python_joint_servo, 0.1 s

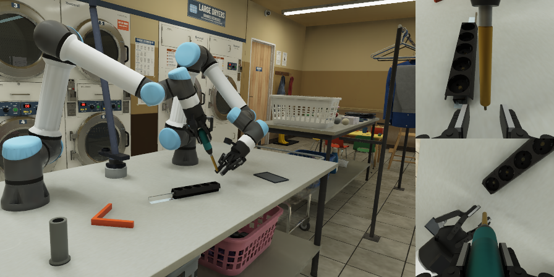R joints 41 13 104 140 77 102, 415 134 985, 14 42 -90, -83 -45 -34, 32. L joints -15 12 127 104 50 43, 448 228 836, -25 -73 -63, -95 32 0, 34. Camera 1199 -854 1196, -60 78 -17, 79 62 4
right.servo_j([0.710, 0.230, 1.808, 2.440, 1.343, 1.778])
right.gripper.move(0.032)
left.servo_j([-0.265, 0.209, 2.211, 1.811, 0.874, 0.749])
left.gripper.move(0.034)

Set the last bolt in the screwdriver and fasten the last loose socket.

right.servo_j([0.704, 0.217, 1.803, 2.412, 1.339, 1.763])
right.gripper.move(0.022)
left.servo_j([-0.241, 0.205, 2.219, 1.841, 0.866, 0.780])
left.gripper.move(0.039)
